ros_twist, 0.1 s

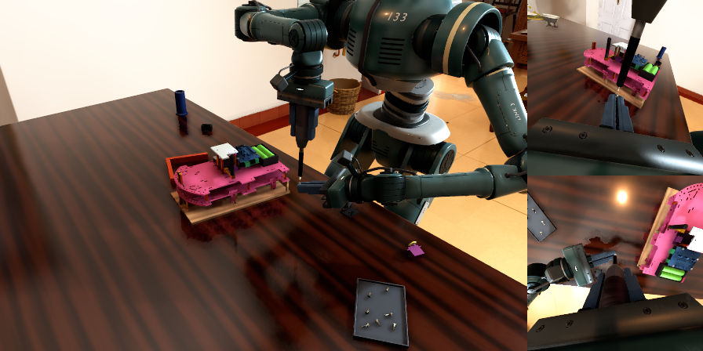R 437 79 244, 0 0 -100, 34 -94 0, 31. L 436 90 102, 32 -90 -31, -94 -34 0, 2. Base. Camera 1031 685 634, -53 -67 -51, -78 62 0

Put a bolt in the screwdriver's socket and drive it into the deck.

right_twist: {linear: {x: -0.006, y: -0.008, z: -0.070}, angular: {x: 0.00, y: 0.00, z: 0.00}}
right_gripper: {position: 0.000}
left_twist: {linear: {x: 0.000, y: 0.000, z: 0.000}, angular: {x: 0.00, y: 0.00, z: 0.00}}
left_gripper: {position: 0.000}
cmd_vel: {linear: {x: 0.000, y: 0.000}, angular: {z: 0.00}}
